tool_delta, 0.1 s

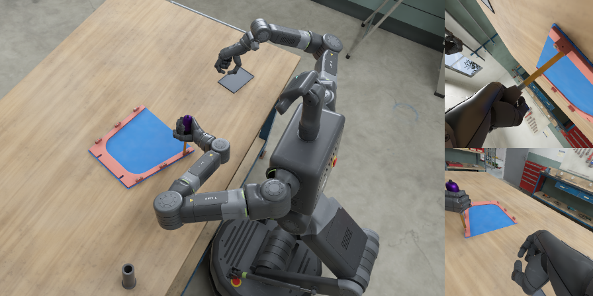R 188 1440 1415, -3 94 -35, -100 0 9, 0, tips 18 36 107, 18 58 108, 6 43 74, -10 40 66, -22 39 59. L -17 1474 1144, -99 10 8, -10 -15 -98, 0, tips 35 -63 103, 20 -36 71, 6 -34 71, -9 -30 66, -22 -29 65. Base. Camera 1631, 10 80 59, 99 -12 0

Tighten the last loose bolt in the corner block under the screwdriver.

R500499500t500500499i500500500m500500500r500500500l500500500 L506500500500498500500t499498499i501492486m500491486r499488490l499490482 B500500500
